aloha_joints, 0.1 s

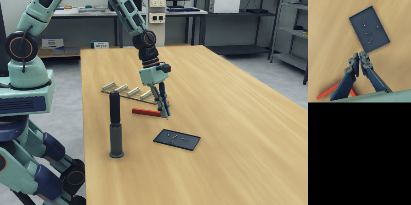R joints 3 30 -4 119 -36 18 74, 516 -120 829, 24 -25 -94, -74 -67 -1, 6. Torso joints 305. Base. Camera 230 -1149 1330, 21 89 -40, 97 -22 2
[0.058, 0.527, -0.071, 2.072, -0.620, 0.323, 1.287, 0.04, 0.305, 0.000, 0.000, 0.000]

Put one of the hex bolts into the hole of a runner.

[0.175, 0.516, 0.133, 2.037, -0.448, 0.464, 1.148, 0.00, 0.305, 0.000, 0.000, 0.000]
